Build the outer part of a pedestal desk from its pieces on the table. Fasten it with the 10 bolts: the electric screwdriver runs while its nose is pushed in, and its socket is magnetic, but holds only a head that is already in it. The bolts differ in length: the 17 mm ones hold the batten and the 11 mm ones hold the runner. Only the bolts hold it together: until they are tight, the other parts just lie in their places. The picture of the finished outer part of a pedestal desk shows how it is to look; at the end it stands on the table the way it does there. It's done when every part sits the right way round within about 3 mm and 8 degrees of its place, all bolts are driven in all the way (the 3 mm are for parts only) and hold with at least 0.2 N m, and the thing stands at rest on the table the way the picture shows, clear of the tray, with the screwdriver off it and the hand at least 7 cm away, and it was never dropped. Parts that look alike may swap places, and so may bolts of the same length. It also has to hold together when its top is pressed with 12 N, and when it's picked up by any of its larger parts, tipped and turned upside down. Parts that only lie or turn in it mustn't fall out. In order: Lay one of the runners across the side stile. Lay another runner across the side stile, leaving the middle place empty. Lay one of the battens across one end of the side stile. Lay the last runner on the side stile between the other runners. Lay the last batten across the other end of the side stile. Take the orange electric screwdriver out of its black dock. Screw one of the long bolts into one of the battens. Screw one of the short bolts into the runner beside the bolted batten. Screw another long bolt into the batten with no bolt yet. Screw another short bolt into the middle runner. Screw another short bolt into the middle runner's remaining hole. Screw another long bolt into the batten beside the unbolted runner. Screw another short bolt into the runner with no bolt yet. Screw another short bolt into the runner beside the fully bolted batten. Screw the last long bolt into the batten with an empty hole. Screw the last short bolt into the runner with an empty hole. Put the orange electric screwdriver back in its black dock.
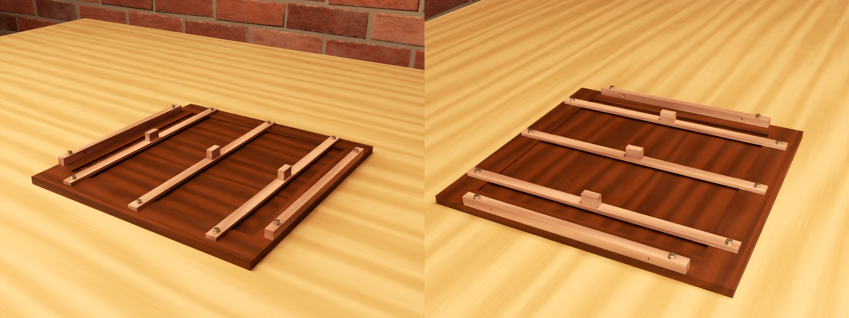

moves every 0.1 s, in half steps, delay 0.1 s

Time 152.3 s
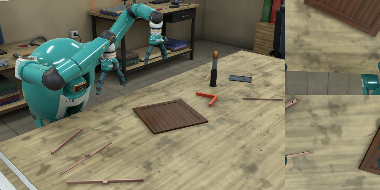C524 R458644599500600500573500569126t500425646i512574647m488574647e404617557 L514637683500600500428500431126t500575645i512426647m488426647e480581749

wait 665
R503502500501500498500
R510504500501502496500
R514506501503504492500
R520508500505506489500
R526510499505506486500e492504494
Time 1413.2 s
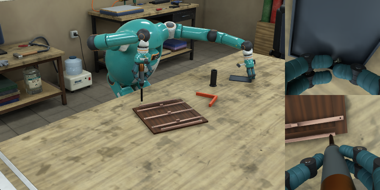C524 R494656658496600497405495471020t500481645i512517646m488520647e429614687 L681701763522597491505508600000t500508629i512493630m488493631e624641829

Lt500499499i500501499m500500499
Lt500497497i500503498m500502498
Lt500496498i500504499m500503498
hold
hold
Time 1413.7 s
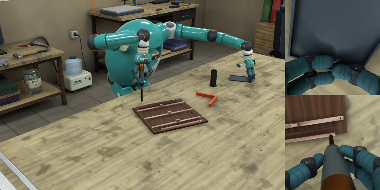C524 R494656658496600497405495471020t500481645i512517646m488520647e429614687 L681701763522597491505508600000t500508628i512493629m488496629e624641828

hold
hold
L498500499
L498496499
L500492500t500496498i500505498m500502500
L502490501t500497499
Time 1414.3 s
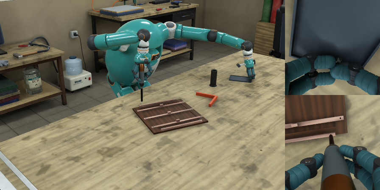C524 R494656657496600497405495471020t500481645i512517646m488520647e429614687 L681700763521597491505508600000t500506627i512496629m488497629e625641828

L502492501
L500496500t500497499m500503499
L500498500i500503499
Lt500497498
hold
Lm500503499
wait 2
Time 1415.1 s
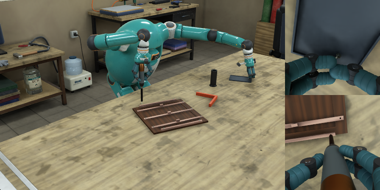C524 R494656658496600497405495471020t500481645i512517646m488520647e429614687 L681699763521597491505508600000t500505628i512497629m488497629e625640828

Lt500498499i500501499m500501499
L498498499t500502501i500497501m500497501
Lt500505501i500494501m500494501
Lt500505501m500494501
Lt500504501
L500498503t500503501i500497501m500496501
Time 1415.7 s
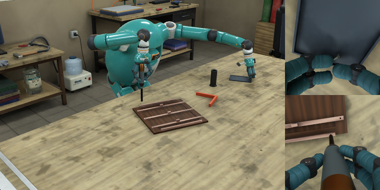C524 R494656658496600497405495471020t500481645i512517646m488520647e429614687 L681699763521597491505508600000t500509629i512492630m488492630e625640828

L500486503m500498500
L500472503t500501500i500499500m500499500
L502462501
L502458501
L502466501
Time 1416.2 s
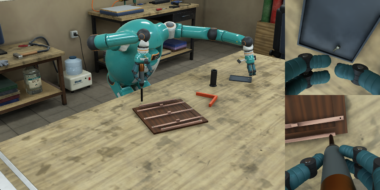C524 R494656658496600497405495471020t500481645i512517646m488520647e429614687 L682692763522597491505508600004t500511629i512490630m488490631e625637829

L500478500
L500490500
hold
hold
hold
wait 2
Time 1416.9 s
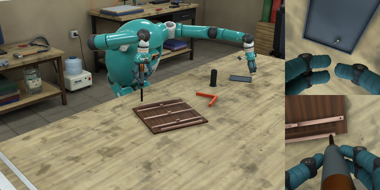C524 R494656658496600497405495471020t500481645i512517646m488520647e429614687 L682688764521597491505508600004t500511629i512490630m488490631e625635829

hold
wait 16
L500500500502500501500
L500500500503496502500
L498502499502492504500
L498502499504486505500
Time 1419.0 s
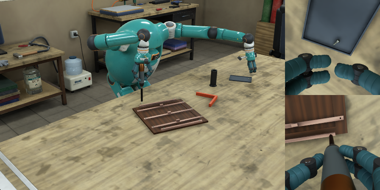C524 R494656658496600497405495471020t500481645i512517646m488520647e429614687 L682688764520598493503506600004t500511629i512490630m488490631e625635828

L498502499505484506500
L498502499506486505500
L500502500503492502500
L500500500502496501500
hold
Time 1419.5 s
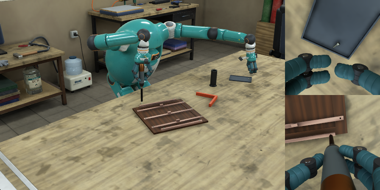C524 R494656657496600497405495471020t500481645i512517646m488520647e429614687 L681689763517599499492503600004t500511629i512490630m488490631e624635822

hold
hold
hold
hold
hold
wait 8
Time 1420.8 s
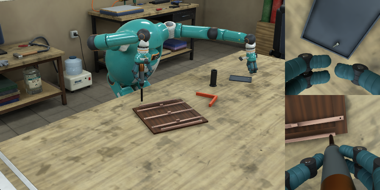C524 R494656658496600497405495471020t500481645i512517646m488520647e429614687 L681689763517599499492502600004t500511629i512490630m488490631e623634821

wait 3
L500504500
L500512500
L502524501
L502538501
L500540500500498500500
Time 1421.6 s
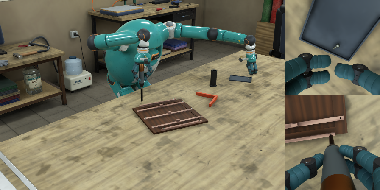C524 R494656658496600497405495471020t500481645i512517646m488520647e429614687 L681692764517599499492502600004t500511629i512490630m488490631e623636821

L500534500
L500522500
L500516500
L500512500
L500512500
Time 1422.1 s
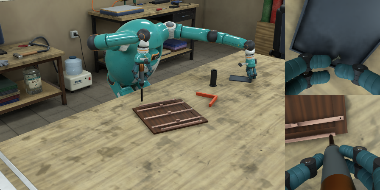C524 R494656658496600497405495471020t500481645i512517646m488520647e429614687 L681700763517599499491502600004t500511629i512490630m488490631e623640821

L500508500
L500504500
Li500499501
hold
Li500499502
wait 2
Li500498502
hold
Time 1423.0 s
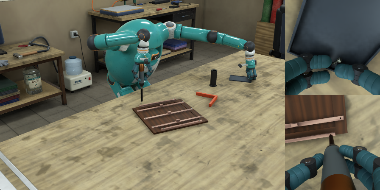C524 R494656658496600497405495471020t500481645i512517646m488520647e429614687 L681701763517599499491502600004t500511629i512491630m488490631e623640820

Li500498503
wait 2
Li500497503
hold
L500506503
Li500499502
Lt500499500m500501500
L500506503t500497500i500502501m500503500
Lt500495500i500504501m500505500
Li500505500m500505500
L500506503t500501500i500499501m500501500
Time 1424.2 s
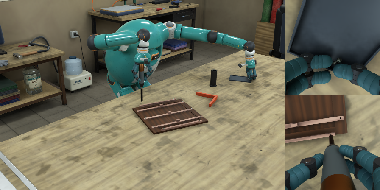C524 R494656658496600497405495471020t500481645i512517646m488520647e429614687 L681701763517599499491503600000t500509629i512492630m488492631e623640821

Lt500498498i500501500m500503498
Lt500496497i500502499m500505497
Lt500494497i500503499m500506497
hold
hold
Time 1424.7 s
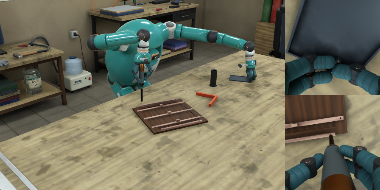C524 R494656658496600497405495471020t500481645i512517646m488520647e429614687 L681701764517599499491503600000t500508629i512495629m488493631e623640821

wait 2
L500502500
L500496500
L499492502
L502488501
L500486500t500495497i500503499
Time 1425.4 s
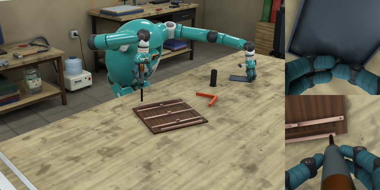C524 R494656657496600497405495471020t500481645i512517646m488520647e429614687 L681701764517599499491502600000t500507629i512495629m488493632e623640821

hold
hold
Lt500496498i500503499m500503498
hold
hold
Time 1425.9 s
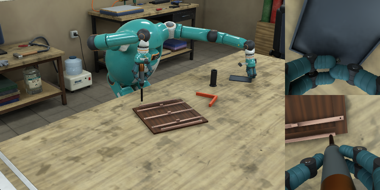C524 R494656658496600497405495471020t500481645i512517646m488520647e429614687 L681699764517599499491502600000t500505628i512496629m488496630e623639821

hold
L500500500
hold
hold
hold
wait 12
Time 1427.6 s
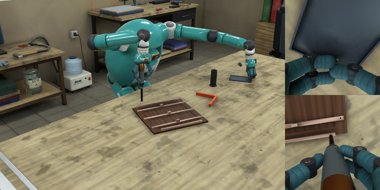C524 R494656658496600497405495471020t500481645i512517646m488520647e429614687 L681699764517599499491502600000t500505628i512495630m488496630e623639821

hold
hold
hold
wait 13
Le504486505
Re500494503 Le505476504
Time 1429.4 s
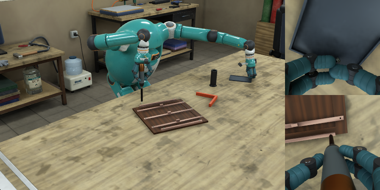C524 R494656658496600497405495471020t500481645i512517646m488520647e429614687 L681699764517599499491502600000t500505628i512495630m488496630e623639821

Le502476501
Le498474499
Le500476497
Le500478497
Le498480496
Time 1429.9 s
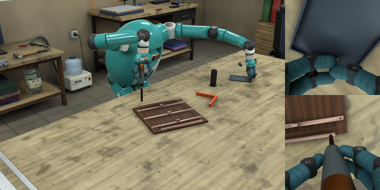C524 R494656658495600497405495471020t500481645i512517646m488520647e429613687 L681699764517599499491502600000t500505628i512495630m488496630e624633821

hold
hold
Le498494499
hold
hold
